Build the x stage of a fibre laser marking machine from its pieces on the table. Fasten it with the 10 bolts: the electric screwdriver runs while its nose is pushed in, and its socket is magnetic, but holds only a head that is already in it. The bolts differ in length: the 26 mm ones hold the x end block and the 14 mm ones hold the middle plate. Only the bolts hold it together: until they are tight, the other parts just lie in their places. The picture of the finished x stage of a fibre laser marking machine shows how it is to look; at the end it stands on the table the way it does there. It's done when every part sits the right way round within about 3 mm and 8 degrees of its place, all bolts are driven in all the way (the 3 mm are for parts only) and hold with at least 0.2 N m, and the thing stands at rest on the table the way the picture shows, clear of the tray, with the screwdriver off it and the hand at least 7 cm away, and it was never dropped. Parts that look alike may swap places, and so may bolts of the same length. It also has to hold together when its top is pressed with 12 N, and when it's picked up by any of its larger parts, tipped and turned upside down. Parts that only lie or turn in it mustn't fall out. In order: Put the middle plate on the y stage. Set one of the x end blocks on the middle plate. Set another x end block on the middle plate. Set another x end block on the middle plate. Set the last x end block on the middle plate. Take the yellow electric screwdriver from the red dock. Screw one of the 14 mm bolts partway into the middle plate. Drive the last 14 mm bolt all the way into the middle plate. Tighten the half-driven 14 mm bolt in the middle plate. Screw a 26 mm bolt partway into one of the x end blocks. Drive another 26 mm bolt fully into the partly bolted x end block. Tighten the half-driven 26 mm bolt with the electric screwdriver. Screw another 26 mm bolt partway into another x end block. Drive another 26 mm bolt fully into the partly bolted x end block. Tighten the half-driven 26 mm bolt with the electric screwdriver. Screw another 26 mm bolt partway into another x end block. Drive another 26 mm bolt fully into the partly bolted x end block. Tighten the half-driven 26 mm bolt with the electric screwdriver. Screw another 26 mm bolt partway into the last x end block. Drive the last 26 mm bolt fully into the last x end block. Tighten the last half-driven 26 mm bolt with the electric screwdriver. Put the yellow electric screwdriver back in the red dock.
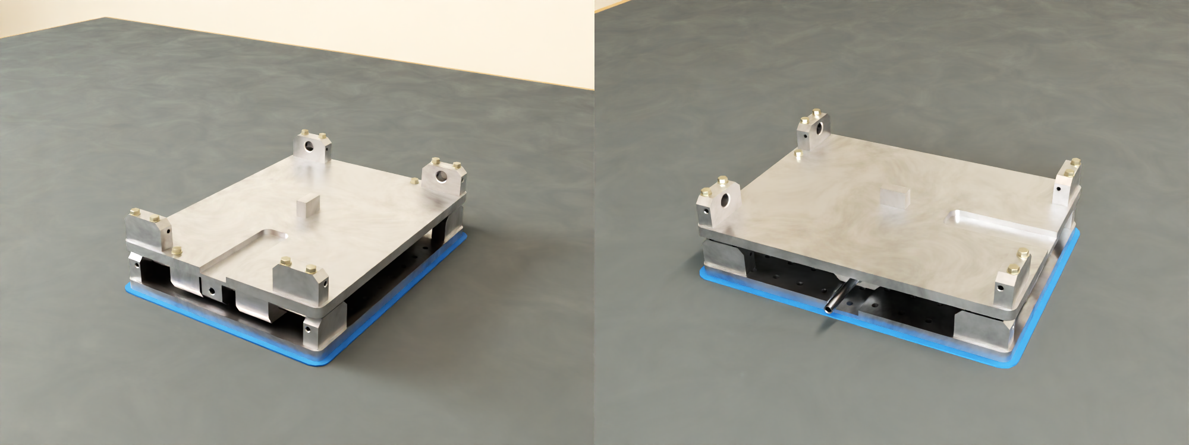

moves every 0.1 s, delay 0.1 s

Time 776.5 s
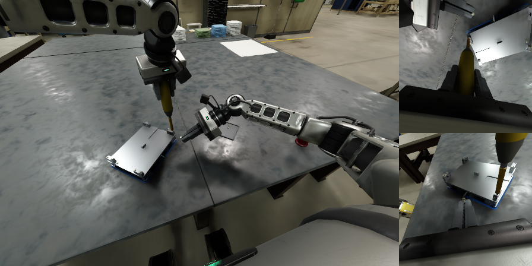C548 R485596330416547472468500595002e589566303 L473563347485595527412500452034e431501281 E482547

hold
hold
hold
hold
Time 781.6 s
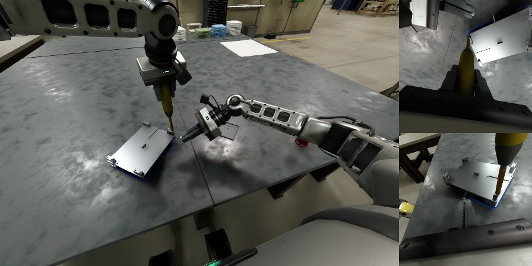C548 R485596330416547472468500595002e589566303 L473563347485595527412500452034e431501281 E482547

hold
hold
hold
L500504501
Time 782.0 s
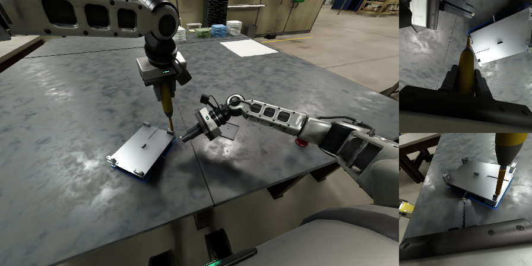C548 R485596330416547472468500595002e589566303 L473564347485595527412500452034e431501281 E482547

hold
L500504500
hold
hold
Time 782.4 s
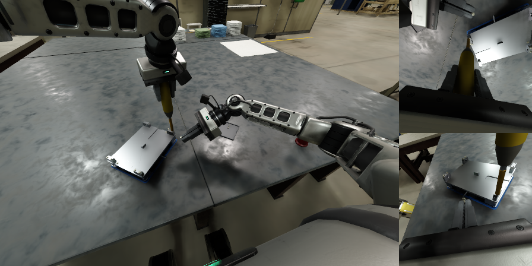C548 R485596330416547472468500595002e589566303 L473564347485595527412500452034e431501281 E482547

hold
L500504501
hold
L500504500
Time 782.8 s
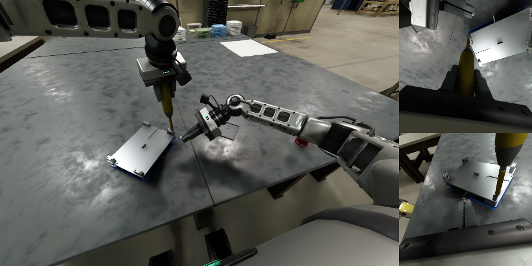C548 R485596330416547472468500595002e589566303 L473564347485595527412500452034e431502281 E482547

L500504500
hold
hold
hold
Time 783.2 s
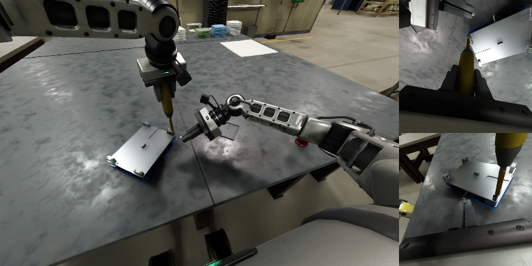C548 R485596330416547472468500595002e589566303 L473564347485595527412500452034e431502281 E482547

L500504500
hold
hold
hold
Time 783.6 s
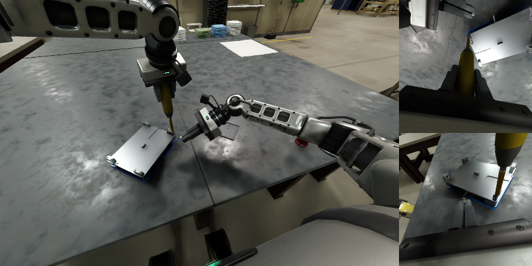C548 R485596330416547472468500595002e589566303 L473564347485595527412500452034e431502281 E482547

L500504500
hold
hold
hold
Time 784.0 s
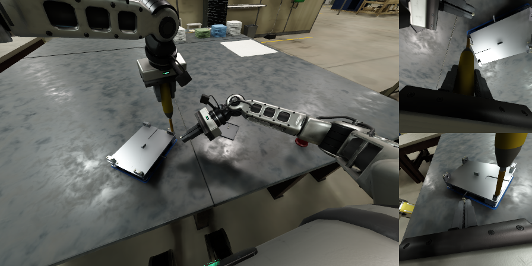C548 R485596330416547472468500595002e589566303 L473564347485595527413500451034e431502281 E482547

hold
L500504501
hold
hold
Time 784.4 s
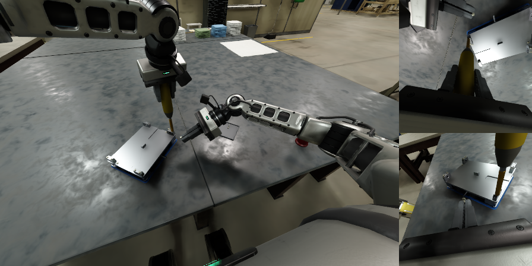C548 R485596330416547472468500595002e589566303 L473564347485595527412500452034e431502281 E482547

L500504500
hold
hold
hold
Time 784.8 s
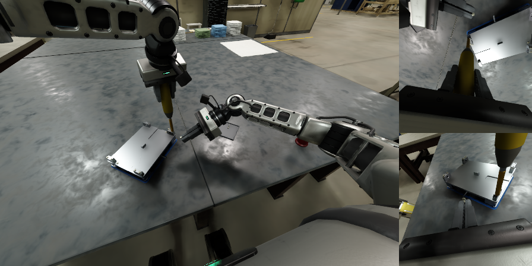C548 R485596330416547472468500595002e589566303 L473564347485595527412500452034e431502281 E482547

hold
hold
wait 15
L500502500
L500499500
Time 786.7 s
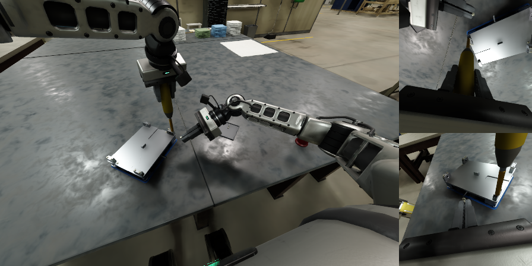C548 R485596330416547472468500595002e589566303 L473564347485595527412500452034e431502281 E482547

L500495500
L500492500
L500490500
L499489500e501493498
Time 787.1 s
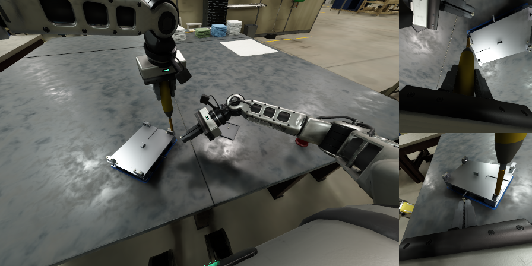C548 R485596330416547472468501595002e589566303 L473562347485595527412500452034e431501281 E482547

L497493501
L496496502
L495498502
L495498503
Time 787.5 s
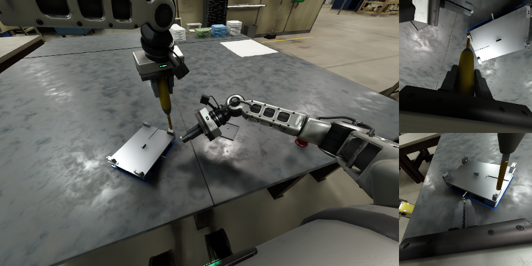C548 R485597330416547472468501595002e589566303 L471560348485595527412500452034e431500280 E482547

L494499503
L494500502
L496500501
hold
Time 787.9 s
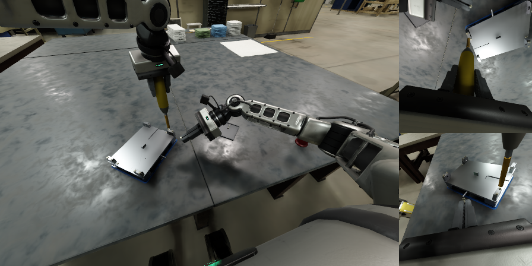C548 R485597330416547472468501595002e589566303 L469560349485595527412500452034e430501280 E482547

L500499500
hold
L500499500
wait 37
L500500500
L501503500
L501504500
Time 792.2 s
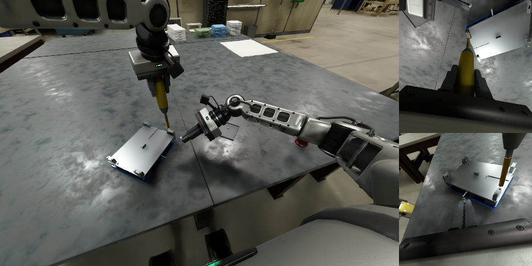C548 R485597330416547472468501595002e589566303 L469561349485595527412500452034e430501280 E482547

L500503499
L500502499
hold
L500501500
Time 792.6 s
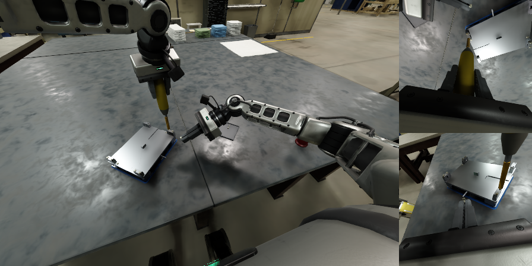C548 R485597330416547472468501595002e589566303 L469562349485595527412500452034e429501281 E482547

hold
hold
hold
hold
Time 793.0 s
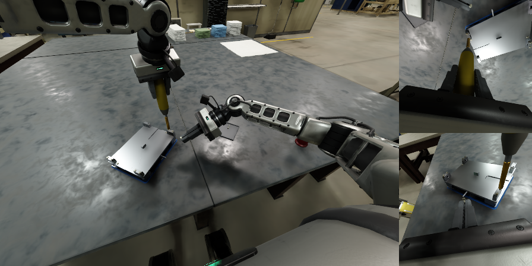C548 R485597330416547472468501595002e589566303 L469562349485595527412500452034e429502281 E482547

hold
hold
hold
hold
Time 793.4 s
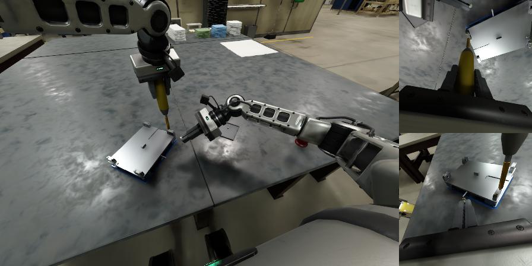C548 R485597330416547472468501595002e589566303 L469562349485595527412500452034e429501281 E482547

hold
hold
hold
hold
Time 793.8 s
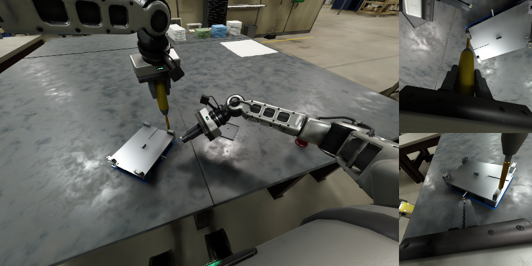C548 R485597330416547472468501595002e589566303 L469562349485595527412500452034e429501281 E482547

hold
hold
hold
hold
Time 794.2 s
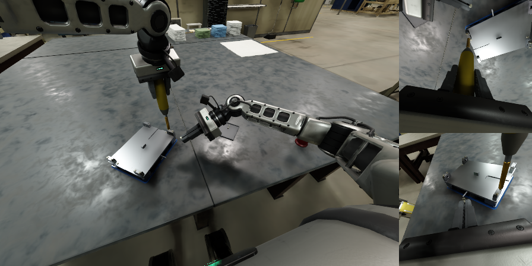C548 R485597330416547472468501595002e589566303 L469562349485595527412500452034e429501281 E482547

L500500500
L500500499
hold
hold
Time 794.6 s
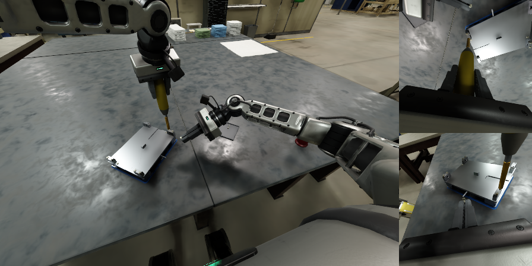C548 R485597330416547472468501595002e589566303 L469562349485595527412500452034e429501281 E482547

hold
L500501501
L500502501
L500504500
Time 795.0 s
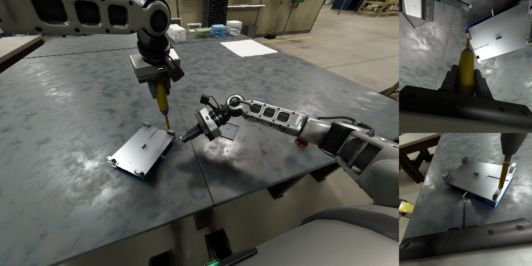C548 R485597330416547472468501595002e589566303 L469562349485595527412500452034e429502281 E482547

L500505500
hold
hold
hold
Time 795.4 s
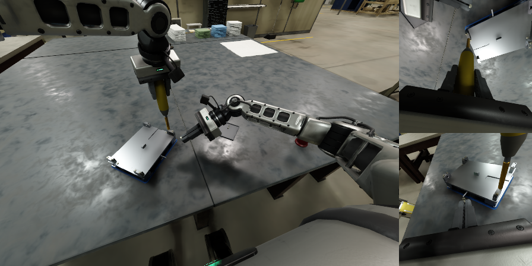C548 R485597330416547472468500595002e589566303 L469563349485595527412500452034e429502281 E482547

hold
L500500500
L500499500
hold
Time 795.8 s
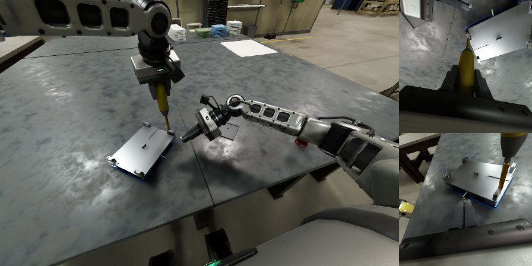C548 R485597330416547472468501595002e589566303 L469563349485595527412500452034e429502281 E482547

hold
hold
hold
hold
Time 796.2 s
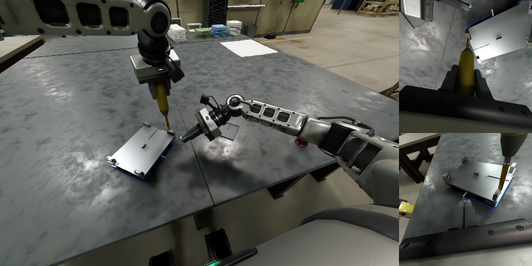C548 R485597330416547472468501595002e589566303 L469563349485595527412500452034e429502281 E482547

hold
hold
hold
hold
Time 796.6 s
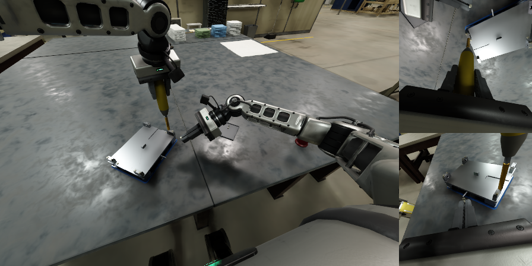C548 R485597330416547472468501595002e589566303 L469563349485595527412500452034e429502281 E482547

hold
hold
hold
hold
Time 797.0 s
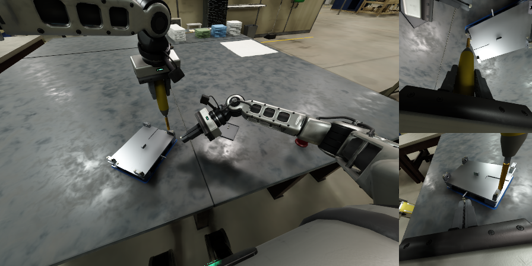C548 R485597330416547472468501595002e589566303 L469563349485595527412500452034e429502281 E482547

hold
hold
hold
L500502500
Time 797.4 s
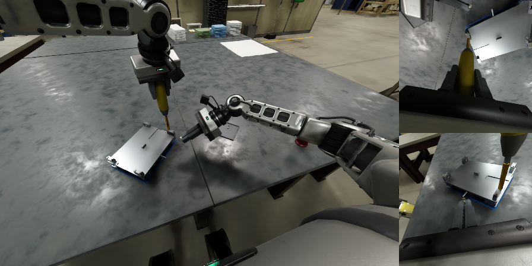C548 R485597330416547472468501595002e589566303 L469563349485595527412500452034e429502281 E482547

L500504500
L500505500
L500505501
hold
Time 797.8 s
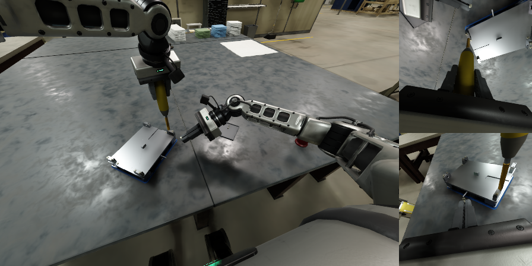C548 R485597330416547472468500595002e589566303 L469564349485595527412500452034e429502281 E482547

L500504500
hold
L500504500
hold
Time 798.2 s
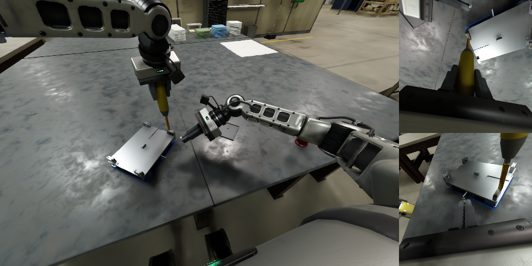C548 R485597330416547472468500595002e589566303 L469564349485595527412500452034e429502281 E482547

hold
hold
L500504500
hold
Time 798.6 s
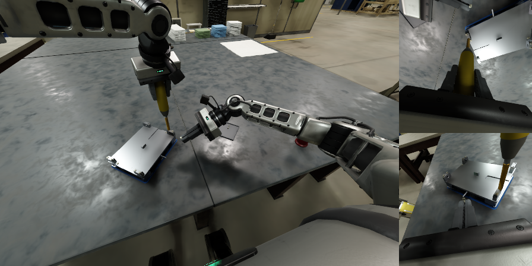C548 R485597330416547472468500595002e589566303 L469564349485595527412500452034e429502281 E482547

L500504501
L500504501
hold
L500504500
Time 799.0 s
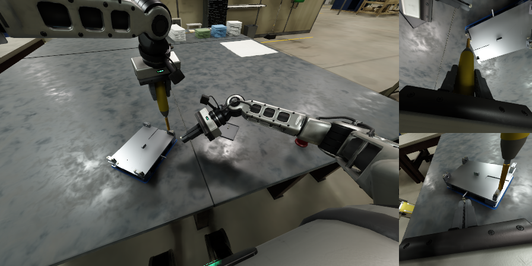C548 R485597330416547472468500595002e589566303 L469564349485595527412500452034e429502281 E482547

hold
L500504500
hold
L500504500
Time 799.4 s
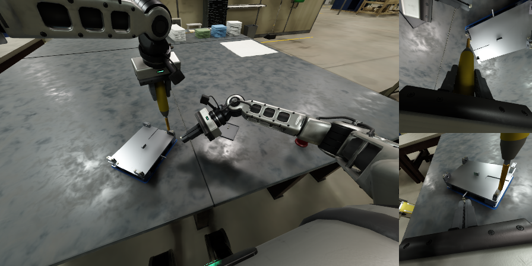C548 R485597330416547472468500595002e589566303 L469564349485595527412500452034e429502281 E482547

hold
hold
L500505500
hold
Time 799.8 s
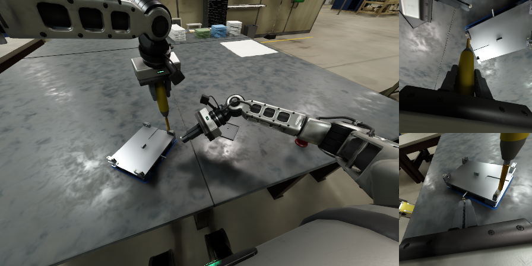C548 R485597330416547472468500595002e589566303 L469564349485595527412500452034e429502281 E482547

hold
hold
hold
hold
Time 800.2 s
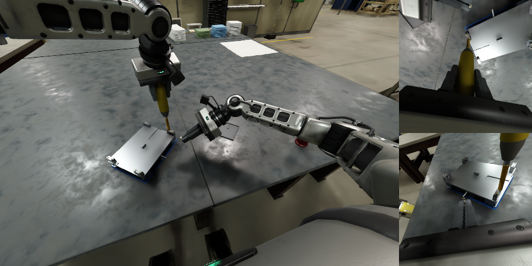C548 R485597330416547472468500595002e589566303 L469564349485595527412500452034e429503281 E482547

hold
hold
hold
hold
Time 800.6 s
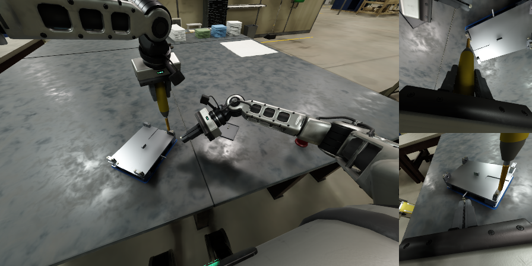C548 R485597330416547472468500595002e589566303 L469565349485595527412500452034e429503281 E482547

L500505500
hold
hold
hold
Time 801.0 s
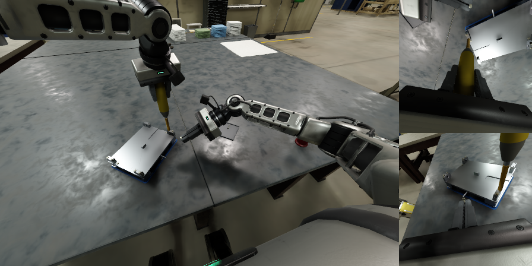C548 R485597330416547472468500595002e589566303 L469565349485595527413500451034e429503281 E482547

hold
hold
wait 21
L500503500
L500500501
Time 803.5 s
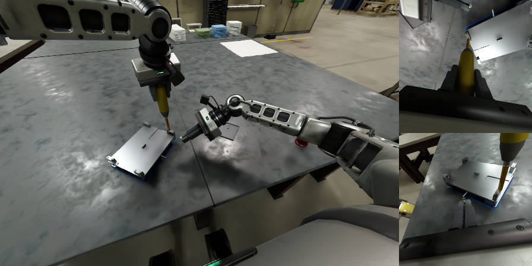C548 R485597330416547472468500595002e589566303 L469565349485595527412500452034e429503281 E482547

L500497501
L500494500
L500490499500500499500e499493496
L499483495501500497500
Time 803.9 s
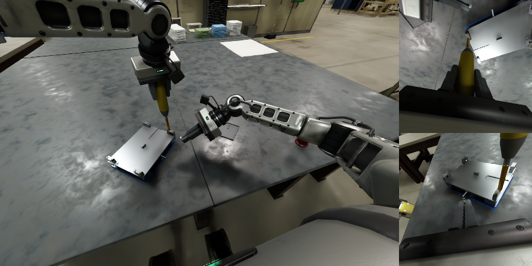C548 R485597330416547472468501595002e589566303 L469563349485595527412500452034e429501280 E482547

L499480489502500495500
L497485483503500492500
L496489478504500489500
L496491472504500486500
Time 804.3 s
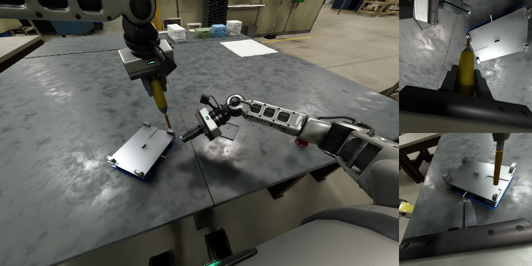C548 R485597330416547472468501595002e589566303 L468556342497595531413513453034e418497274 E482547

L496491470504501485500e459497474
L496493470504501486500
L498496473504500486500
L499499478504500488500
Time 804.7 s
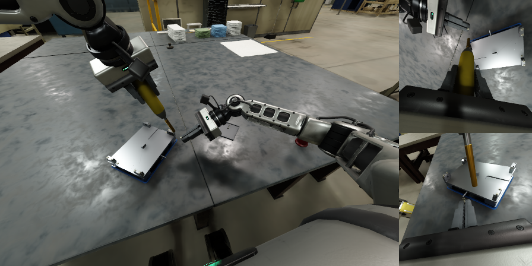C548 R485597330416547472468501595002e589566303 L466554329518591538418535455034e401498263 E482547

L500502484502500492500
L501502492501500496500
L501500498
hold
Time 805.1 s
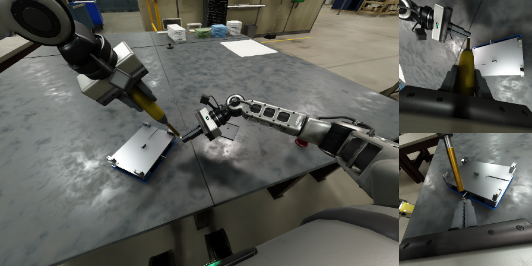C548 R485597330416547472468501595002e589566303 L466554325525588540421542456034e396500259 E482547

hold
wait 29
R500499499500500500507
R498496499
R497494499
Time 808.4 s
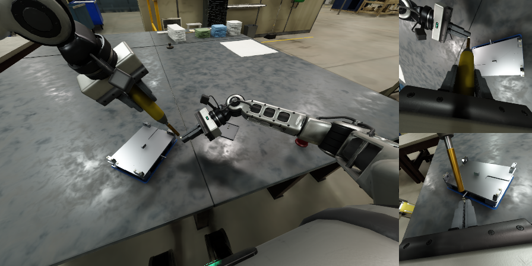C548 R485596330416547472468501595002e589566303 L466554325525589540421542456034e396500260 E482547

R497494499
R498494499
R498494499
R498495499
